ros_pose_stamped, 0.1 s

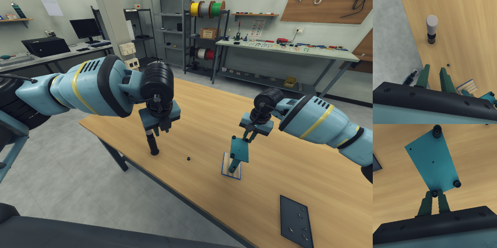R 569 -230 156, 0 1 -100, 43 90 1, 15. L 473 131 271, 22 15 -96, 58 -82 0, 26. Base. Camera 175 9 600, 72 8 -69, 11 -99 0
right_pose: {position: {x: 0.5695, y: -0.2300, z: 0.1561}, orientation: {x: -0.221, y: -0.975, z: -0.005, w: 0.001}}
right_gripper: {position: 0.0153}
left_pose: {position: {x: 0.4729, y: 0.1313, z: 0.2711}, orientation: {x: -0.944, y: -0.301, z: -0.127, w: 0.041}}
left_gripper: {position: 0.0264}
base: {forward: 0.0000, left: 0.0000, turn_left: 0.000}

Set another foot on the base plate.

right_pose: {position: {x: 0.5702, y: -0.2302, z: 0.1538}, orientation: {x: -0.221, y: -0.975, z: -0.005, w: 0.001}}
right_gripper: {position: 0.0001}
left_pose: {position: {x: 0.4729, y: 0.1314, z: 0.2711}, orientation: {x: -0.944, y: -0.301, z: -0.127, w: 0.041}}
base: {forward: 0.0003, left: 0.0002, turn_left: 0.000}
